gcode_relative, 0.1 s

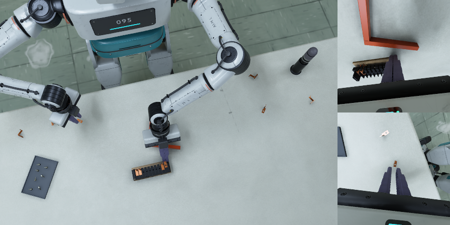R 326 -261 69, 0 0 -100, -82 58 0, 14. L 547 42 21, 45 -1 -89, 1 100 -1, 0. Base. Camera 727 7 1278, -27 7 -96, 22 97 1

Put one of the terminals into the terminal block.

T2 G91 G1 X0.0 Y0.0 Z0.0 A0.0 B0.0 C0.0 S15.0
